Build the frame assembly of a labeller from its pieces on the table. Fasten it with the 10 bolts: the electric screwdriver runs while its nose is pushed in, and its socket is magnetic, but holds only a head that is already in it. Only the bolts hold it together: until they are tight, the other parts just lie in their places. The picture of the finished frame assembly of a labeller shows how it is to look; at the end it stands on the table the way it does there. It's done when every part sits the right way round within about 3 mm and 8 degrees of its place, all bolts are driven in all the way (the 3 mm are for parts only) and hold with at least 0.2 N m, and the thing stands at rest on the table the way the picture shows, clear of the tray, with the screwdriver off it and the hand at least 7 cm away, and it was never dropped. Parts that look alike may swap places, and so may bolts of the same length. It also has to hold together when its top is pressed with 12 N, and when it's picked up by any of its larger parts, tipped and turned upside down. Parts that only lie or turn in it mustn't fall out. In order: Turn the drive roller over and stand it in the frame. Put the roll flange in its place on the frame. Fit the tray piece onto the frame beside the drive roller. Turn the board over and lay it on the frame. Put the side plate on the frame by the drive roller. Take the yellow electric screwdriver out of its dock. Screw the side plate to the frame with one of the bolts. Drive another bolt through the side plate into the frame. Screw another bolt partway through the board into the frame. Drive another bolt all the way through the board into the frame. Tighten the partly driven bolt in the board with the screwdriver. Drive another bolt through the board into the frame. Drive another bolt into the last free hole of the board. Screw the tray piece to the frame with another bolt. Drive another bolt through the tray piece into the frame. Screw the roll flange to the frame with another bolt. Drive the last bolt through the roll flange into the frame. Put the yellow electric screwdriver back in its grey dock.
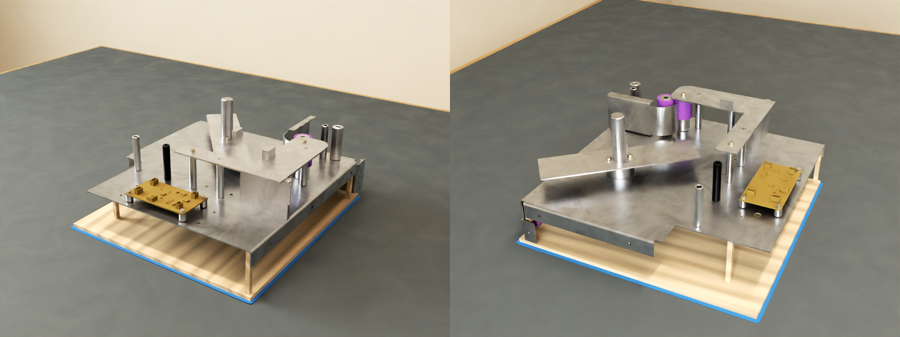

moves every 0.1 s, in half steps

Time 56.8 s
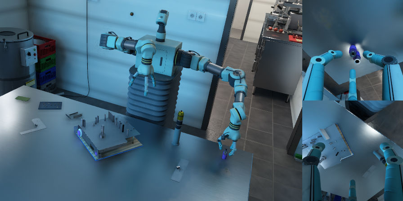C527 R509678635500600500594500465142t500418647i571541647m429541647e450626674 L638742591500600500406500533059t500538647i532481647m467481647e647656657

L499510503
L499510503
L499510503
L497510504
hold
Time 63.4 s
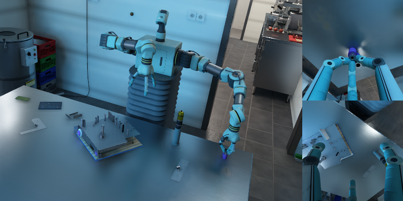C527 R509678635500600500594500465142t500418647i571541647m429541647e450626674 L638745591500600500406500533005t500515646i506491643m497496641e646657656

R500504491494496492500e492514497
R502508486493494490500
R503510480489492488500e486518498
R505512475485492485500e481524499
R506514468482490482500e476528501
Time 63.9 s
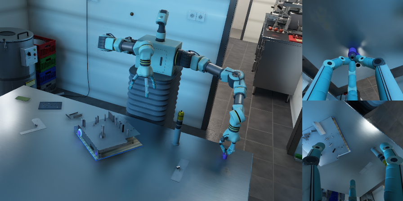C527 R510680631507600494595491469142t500418647i571541647m429541647e447629674 L638745591500600500406500533005t500515646i506491643m497496641e646657656

R506514463478488480500e471536501
R506514456475484477500e470540502
R505510450469482476500e464544505
R504508444462480475500e461548507
R502504440457478475500e457552509
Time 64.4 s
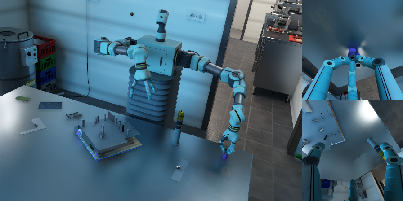C527 R512683621525594477594471484142t500418647i571541647m429541647e440637675 L638745591500600500406500533005t500515646i506491643m497496641e646658656

R501498436451474476500e456556512
R497490434445474477500e456560514
R492484434438472481500e453564518
R490474438430472483500e453566522
R484464443425470487500e450566526
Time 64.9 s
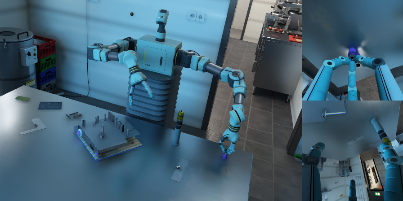C527 R512682607543577453589457513142t500418647i571541647m429541647e430648678 L638745591500600500406500533005t500515646i506491643m497497641e646657656

R479460452418470491500e450572530 Li494512495
R473448462414470495500e452570534 Le494500492
R471444475408472501500e452572538
R468438490404472507500
R462438504402476511500 Li494513494
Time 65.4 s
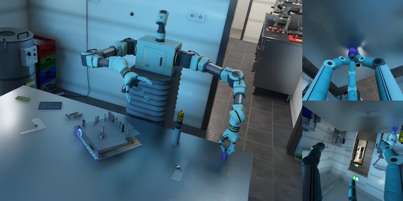C527 R507669597561533428579479557142t500418647i571541647m429541647e420662686 L638745591500600500406500533004t500515645i506491644m497497641e646657656

R454440515405482513500e458568549
R443444521412490512500
R436450524418496511500
R435462532423498513500
R437472540426498518500
